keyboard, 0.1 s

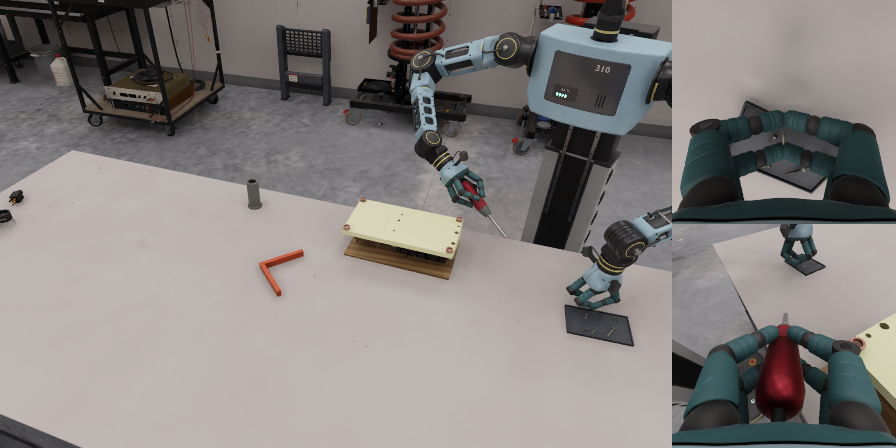R 409 807 1231, 59 49 -64, -75 6 -65, 7, tips 19 -13 128, 19 11 128, -19 11 128, -19 -12 128. L 633 911 901, -7 100 6, 98 6 17, 0, tips 19 6 108, 19 -6 108, -19 -5 107, -19 4 107. Base. Camera 929, 0 59 81, 100 0 0

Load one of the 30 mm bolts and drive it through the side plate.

R> d16 f6 s13 k2 l1 x7 L> d3 w3 e7 j1
